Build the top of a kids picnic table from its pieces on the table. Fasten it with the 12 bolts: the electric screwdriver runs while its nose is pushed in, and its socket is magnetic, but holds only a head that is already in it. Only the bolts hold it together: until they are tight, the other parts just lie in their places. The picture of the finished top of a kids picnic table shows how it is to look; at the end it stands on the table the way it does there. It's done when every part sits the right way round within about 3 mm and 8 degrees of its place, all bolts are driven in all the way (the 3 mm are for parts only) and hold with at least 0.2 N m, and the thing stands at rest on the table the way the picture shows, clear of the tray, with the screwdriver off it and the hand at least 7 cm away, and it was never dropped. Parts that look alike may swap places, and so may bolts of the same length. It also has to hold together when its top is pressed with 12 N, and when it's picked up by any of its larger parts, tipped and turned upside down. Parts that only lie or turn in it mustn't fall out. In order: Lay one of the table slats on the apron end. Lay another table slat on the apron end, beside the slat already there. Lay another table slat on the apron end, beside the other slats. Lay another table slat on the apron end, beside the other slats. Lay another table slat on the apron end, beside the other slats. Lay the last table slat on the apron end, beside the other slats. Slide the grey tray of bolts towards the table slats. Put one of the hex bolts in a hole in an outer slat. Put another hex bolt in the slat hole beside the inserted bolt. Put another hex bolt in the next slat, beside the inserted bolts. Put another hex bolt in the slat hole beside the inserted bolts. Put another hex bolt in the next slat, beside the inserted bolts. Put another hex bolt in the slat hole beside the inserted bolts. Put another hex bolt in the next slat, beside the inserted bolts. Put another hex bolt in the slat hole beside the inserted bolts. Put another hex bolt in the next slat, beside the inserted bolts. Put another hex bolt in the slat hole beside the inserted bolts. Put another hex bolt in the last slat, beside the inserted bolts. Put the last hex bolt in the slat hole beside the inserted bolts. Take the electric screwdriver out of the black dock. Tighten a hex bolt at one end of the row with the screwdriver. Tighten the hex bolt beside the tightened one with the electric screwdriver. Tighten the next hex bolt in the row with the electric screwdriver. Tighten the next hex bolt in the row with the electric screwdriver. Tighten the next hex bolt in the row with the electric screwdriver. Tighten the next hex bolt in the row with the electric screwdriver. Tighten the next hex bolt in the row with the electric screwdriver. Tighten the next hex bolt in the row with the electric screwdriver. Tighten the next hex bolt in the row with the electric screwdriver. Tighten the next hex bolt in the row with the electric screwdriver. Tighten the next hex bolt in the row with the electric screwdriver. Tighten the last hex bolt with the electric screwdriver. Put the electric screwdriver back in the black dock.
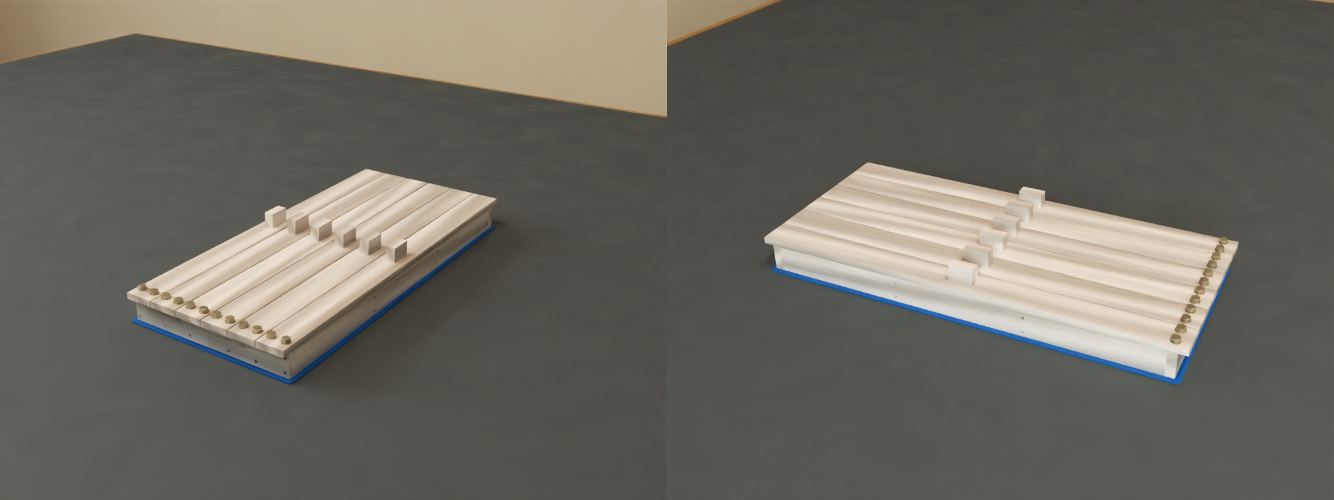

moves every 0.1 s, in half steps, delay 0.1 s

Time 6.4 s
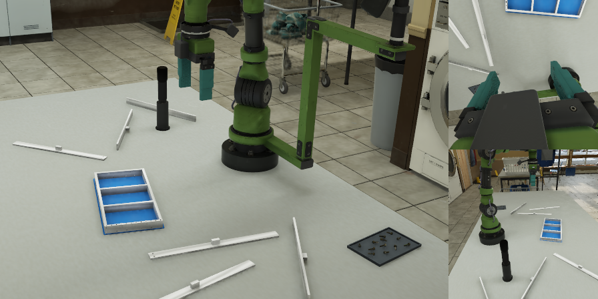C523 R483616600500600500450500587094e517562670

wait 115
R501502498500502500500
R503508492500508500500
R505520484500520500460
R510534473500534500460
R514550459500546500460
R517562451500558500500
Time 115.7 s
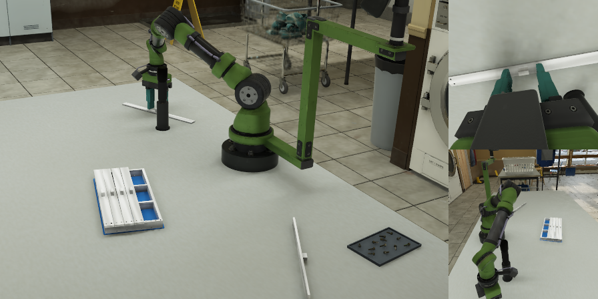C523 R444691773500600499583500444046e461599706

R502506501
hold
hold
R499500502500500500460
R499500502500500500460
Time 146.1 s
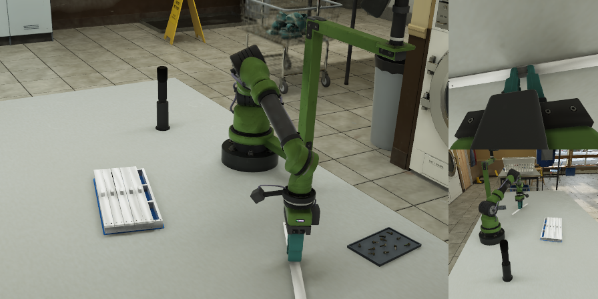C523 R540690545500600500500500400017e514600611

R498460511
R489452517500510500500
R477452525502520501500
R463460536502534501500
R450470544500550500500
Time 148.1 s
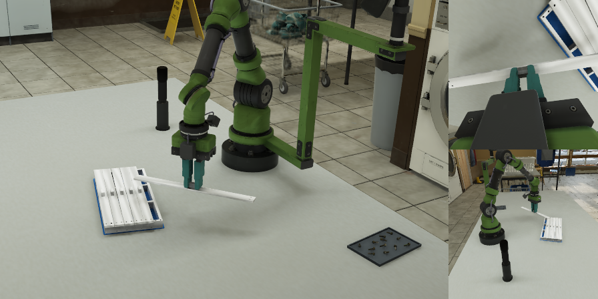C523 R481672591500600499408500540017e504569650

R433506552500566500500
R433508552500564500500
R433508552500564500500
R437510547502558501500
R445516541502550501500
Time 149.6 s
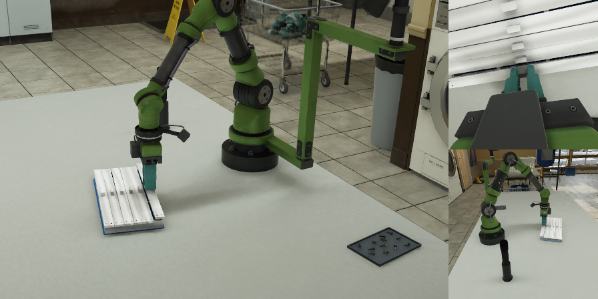C523 R454684612499600500474500596017e494572650

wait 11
R500502500
R500504500500502500500
R500506500
R502508501
R500508500
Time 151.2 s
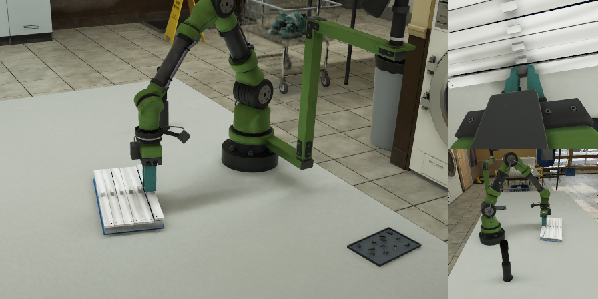C523 R454685612499600500474500597017e494572650

hold
R497502501
R497502501
hold
hold
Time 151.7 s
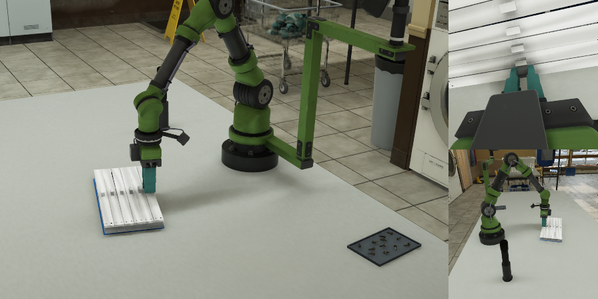C523 R453686612499600500474500597017e493573649

hold
hold
hold
hold
hold
hold
hold
hold
R500500500500500500514
R500500500500500500513
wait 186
R500498500
R500490500
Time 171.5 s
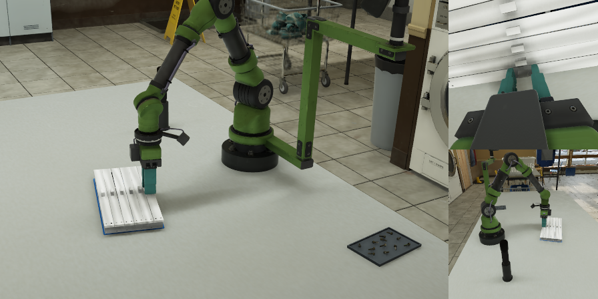C523 R453686612499600500474500597030e493573649

R503482499500498500500
R509472496500492500500
R521466492502482501479
R542468486502468501500
R561472479500456500500
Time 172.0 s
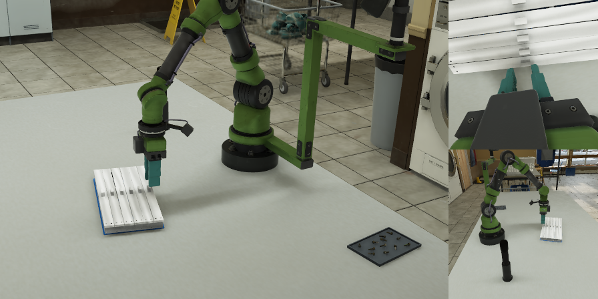C523 R459679610499600500461500592025e499569653

R574480474500444500500
R584488473501436498500
R588490471503432499500
R588490471502432501500
R588492471501434498500
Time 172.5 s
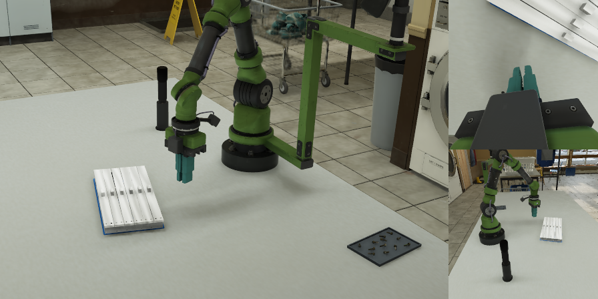C523 R481675603498600500415498553008e507566656

R586494470501434498500
R586496470500434500500
R586498470500434500500
R586498470501434498500
R585498471501434498500
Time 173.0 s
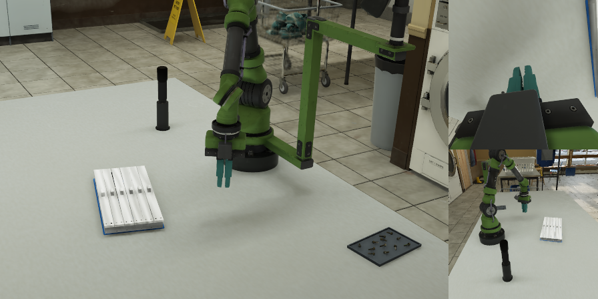C523 R503673595498600500400498498008e510566655

R587498472501434498500
R588500471500434500500
R586500470500434500500
R588502471501432498500
R588504471501432498500
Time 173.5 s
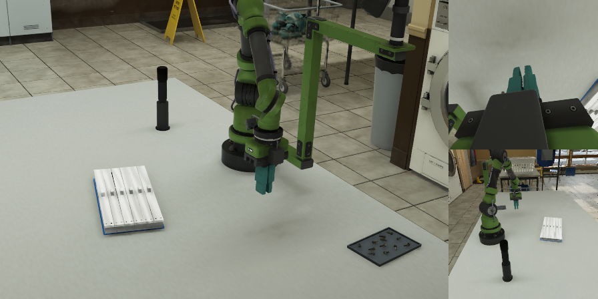C523 R527673587499600500422499438008e513568648

R587504472498434499500
R585504471498434499500
R586504470501434498500
R586504470501434498500
R585506471500434500500
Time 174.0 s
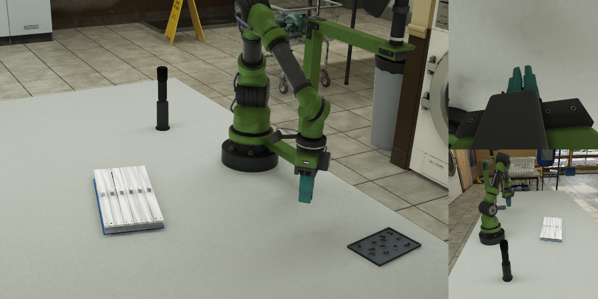C523 R554674579500600501482500402008e517576633

R587510472498434499500
R585512471498434499500e517550444
R583512470500434500500e509562437
R578514474500440500500e512566441
R566514478498450499500e514560452
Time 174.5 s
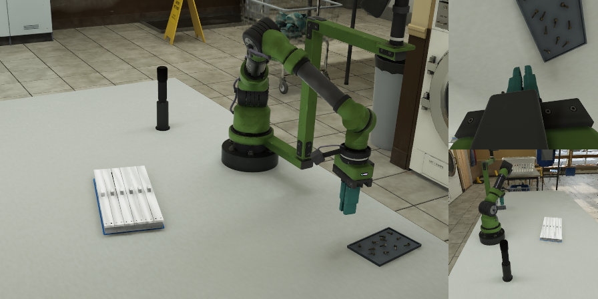C523 R577678571499600501543501410008e523591617

R549516484498462499500e511552464
R530514491501478498500
R513512494501490498500e501520487
R504506498
hold
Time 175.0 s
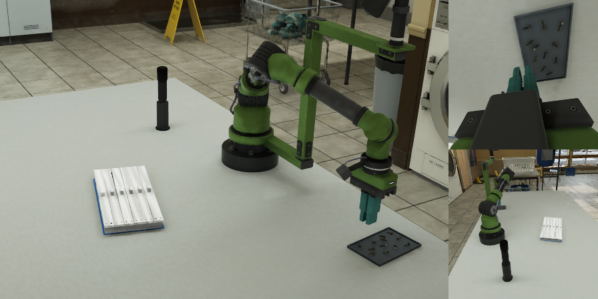C523 R585681569500600501560501420008e525599611

hold
hold
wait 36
R502504501
R503512502e497512493
R507524504e494522487
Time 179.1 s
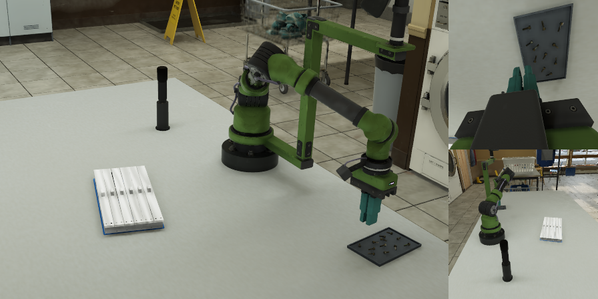C523 R585682569500600501560500420008e524600610

R508536505
R508540505e501524487
R506536506
R503526502
R502516501
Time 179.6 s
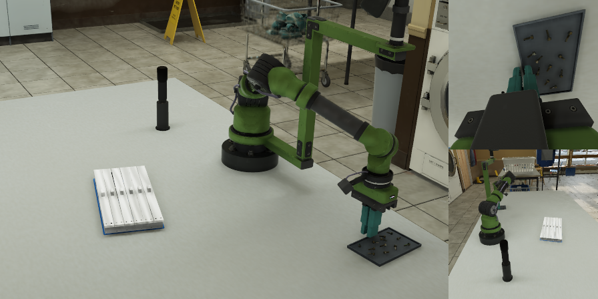C523 R587691570500600501560501420008e525606607

R500508500
hold
hold
R500500500498498499492
hold
R500500500
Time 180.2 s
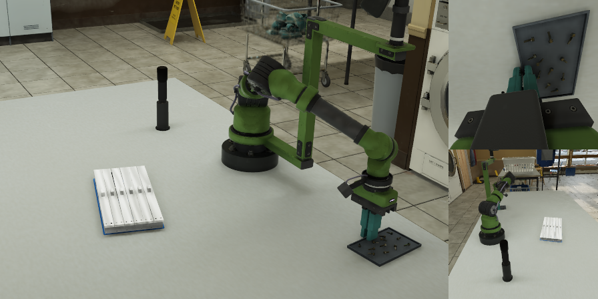C523 R587692570500600500561500421008e524606607

hold
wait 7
R497502501
R493504500
R488504500
R484504499
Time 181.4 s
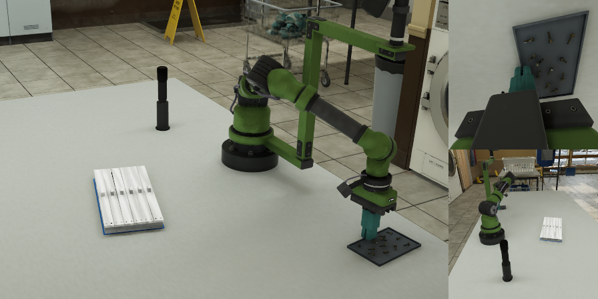C523 R587692570501600499561499421003e524606607

R478504498501502503500
R473504497
R469504497
R464504496
R463504495
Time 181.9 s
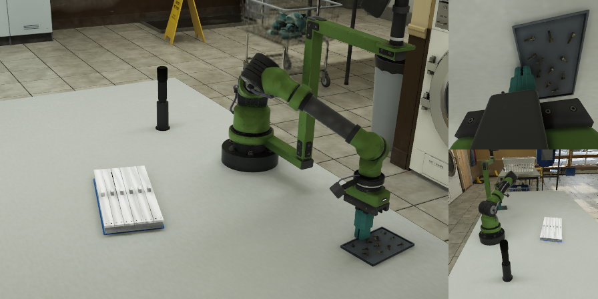C523 R582692570501600500561499421003e521605608

R458502495
R456502495
R456504495
R456504495
R452504493
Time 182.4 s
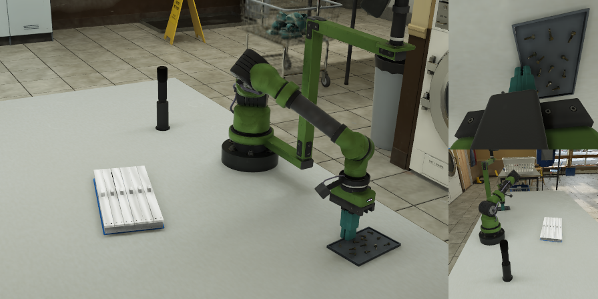C523 R573692569501600500562499421003e514603609

R452506493
R454504494
R453504496
R453504496
R456504495
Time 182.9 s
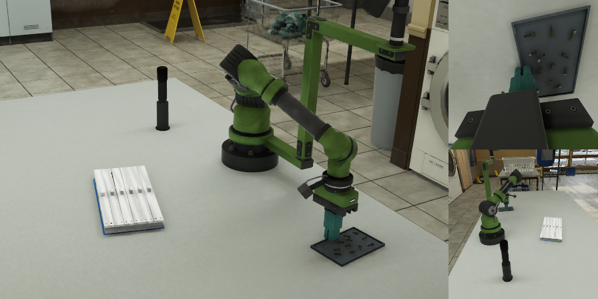C523 R563692568501600500562499421003e507601611

R454504494
R451504495
R456504495
R456504495
R457504496
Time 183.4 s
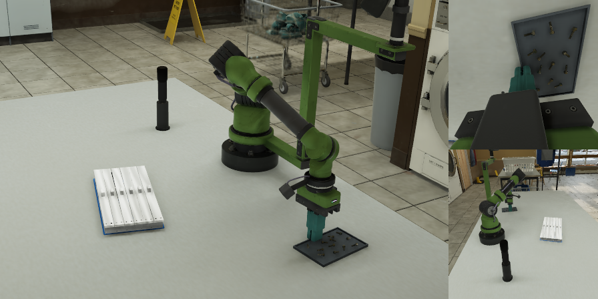C523 R553692567501600500561499421003e502600613

R459504497
R459504497
R462504497
R464502496
R469502497
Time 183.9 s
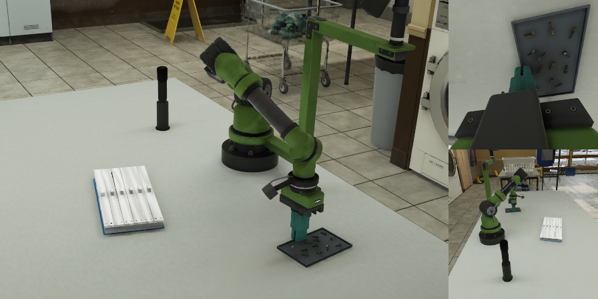C523 R544692567501600500561499421003e497599616

R471502498
R475502498
R478502498
R482502498
R487504499
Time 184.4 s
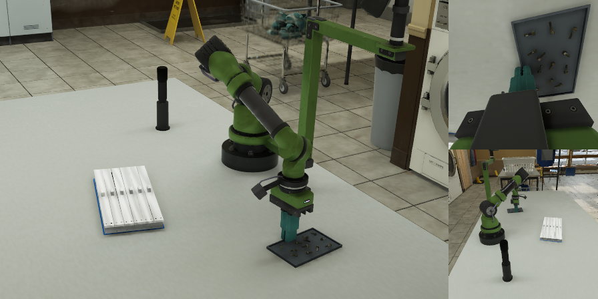C523 R539692566501600500561499421003e493598618

R489502498
hold
R491502499
hold
hold
Re580442513
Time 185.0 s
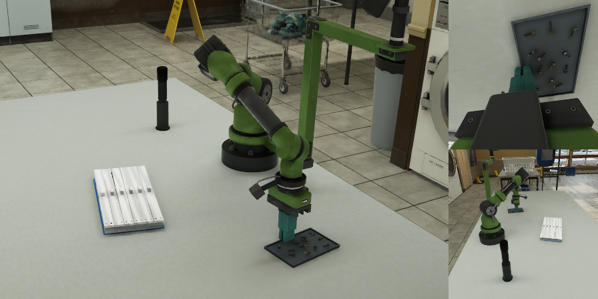C523 R538692566501600500561499421003e493598618

hold
hold
R494502498499502502514
R494502498501502503506
hold
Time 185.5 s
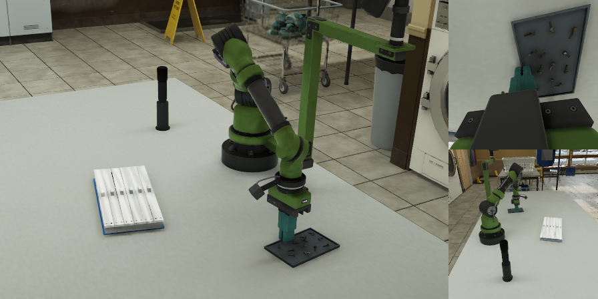C523 R538692566501600500561499421003e503591620

R496500500
hold
hold
hold
hold
hold
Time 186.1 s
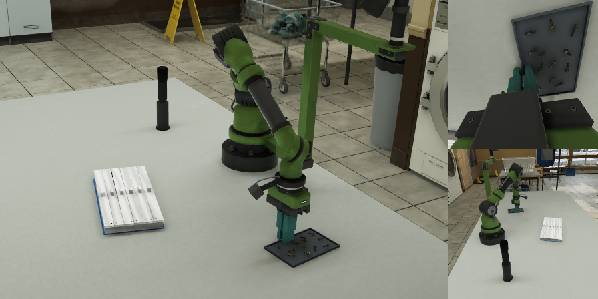C523 R537692566500600500560500420008e503591620

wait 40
R500496500
R501488498
R506476494498502499505
R512460489500504500500
R519450474500510500500
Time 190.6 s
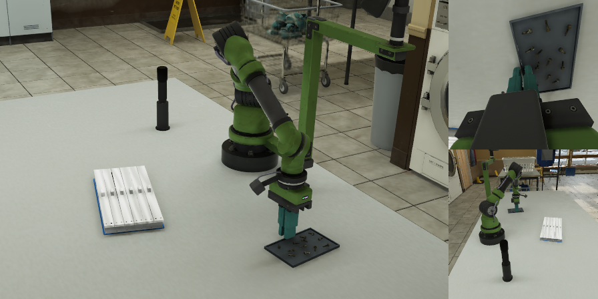C523 R538689565500600500559500419008e503590621

R531452458500516500500
R537466450500518500500
R533484452500516500500
R524498463499512502500
R514508478499508502500
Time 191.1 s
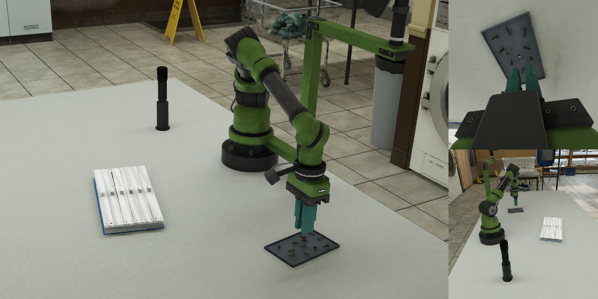C523 R547680553500600500547500412013e512593616

R506510490
hold
hold
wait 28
R500502500
R498508496
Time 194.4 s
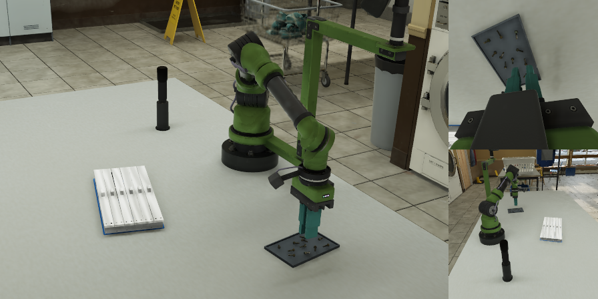C523 R548681552499600500545500411013e513594615

R493520493
R488532490501498498500
R487542487501496498500
R489540491
R493532496
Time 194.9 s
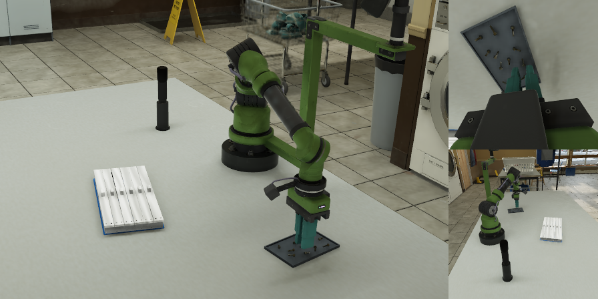C523 R545689549500600500547500412013e512600611

R497520498
R498510499
hold
hold
R500500500500498500487
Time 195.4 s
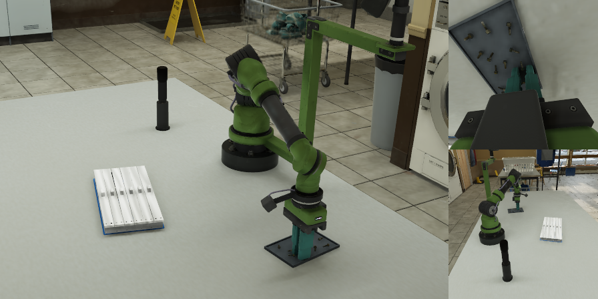C523 R544693549500600500547500412013e511601611

hold
hold
hold
hold
hold
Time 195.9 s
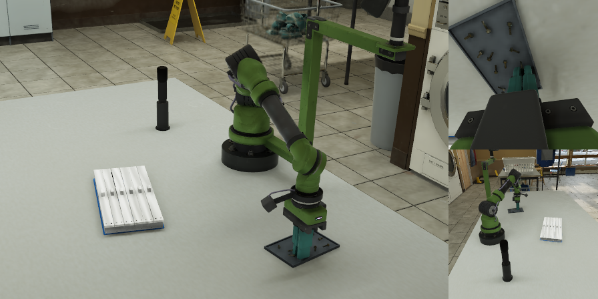C523 R544692549500600500548500412006e511601611

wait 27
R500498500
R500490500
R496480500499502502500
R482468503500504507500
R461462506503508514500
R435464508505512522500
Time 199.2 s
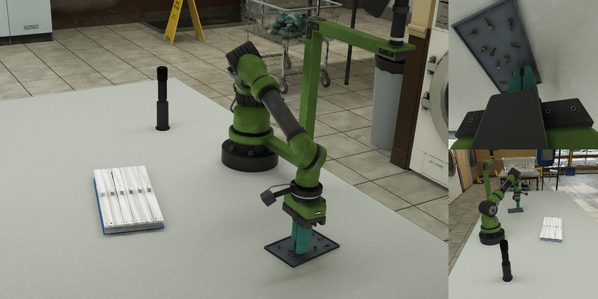C523 R542687549496600500546502411006e512597613

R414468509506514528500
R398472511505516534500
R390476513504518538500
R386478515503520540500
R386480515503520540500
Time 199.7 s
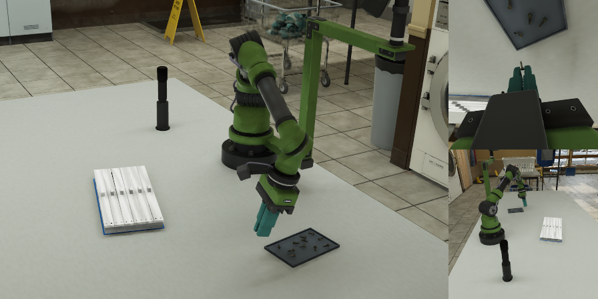C523 R518680552471596506531515406006e513593616

R387482513500518540500
R387484513499518542500
R386486515497516541500e494510494
R387488513497514541500
R387490513496514540500
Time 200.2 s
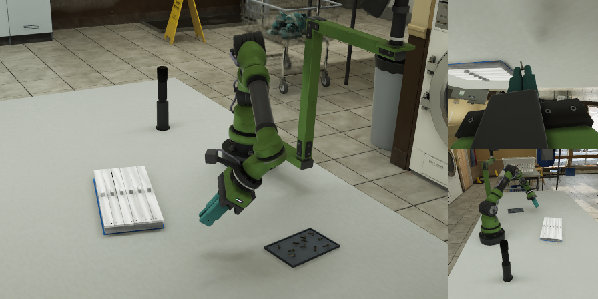C523 R483674556436575514504522403006e513594615

R389490514495514542500
R389494514494512543500
R392496514492510542500
R392496514490510541500
R395498511490508541500
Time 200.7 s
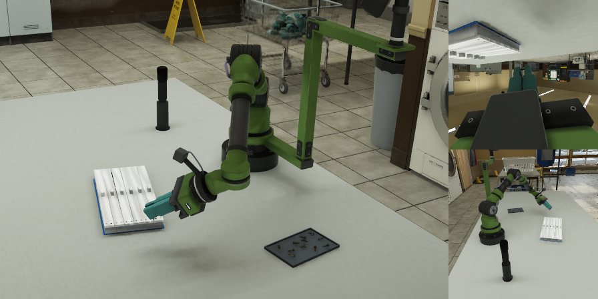C523 R452672560413546520485513402006e511602610

R405506511492506538500
R422514514494504532500
R446520513496502521500
R469522511497500512500
R488518507
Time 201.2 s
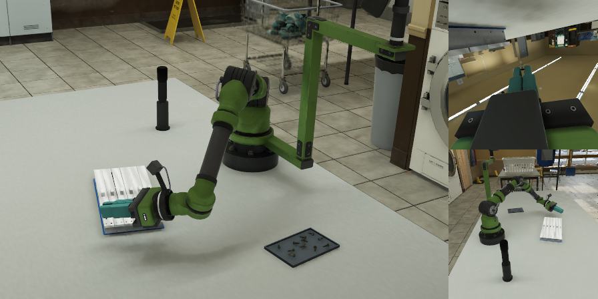C523 R431676563405521522478501402006e507614605

R498514503499500502500
R502508501
R502502501
hold
hold
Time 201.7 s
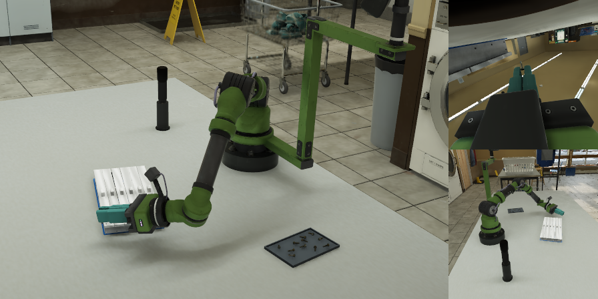C523 R430678564404519522478500402006e507615605

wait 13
R501502503
R500502507
R501502510
R502504511
R502504511e493494503
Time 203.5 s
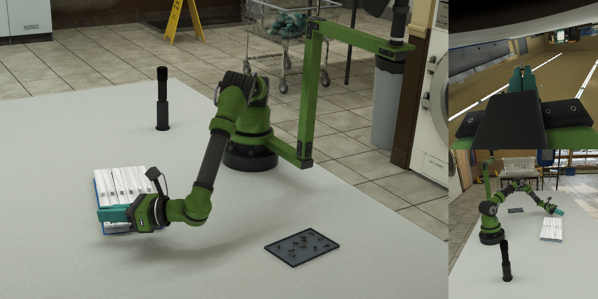C523 R431678565404520522478500402006e507614605

R504504509
R501504510
R502504508
R502504511
R502504511
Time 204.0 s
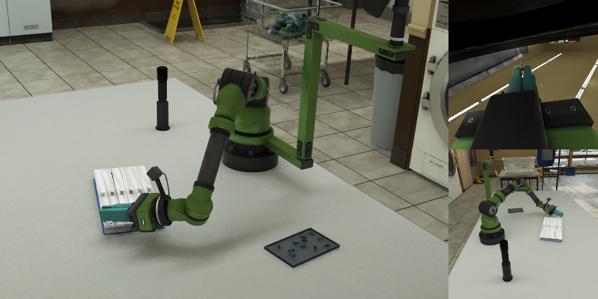C523 R431679568404520522478500402006e507613606

R501502506
R501502503
R502504501
hold
R501502498
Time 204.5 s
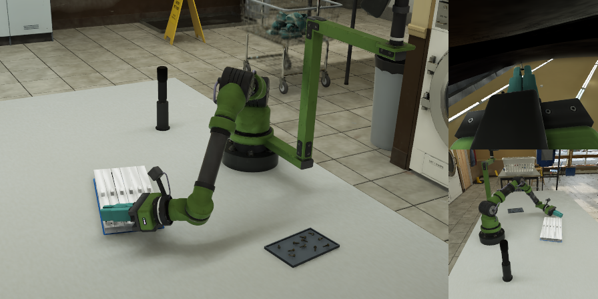C523 R432680569404520522478500402006e507612606

R500502500
R500504500
hold
R500502500
R500502500
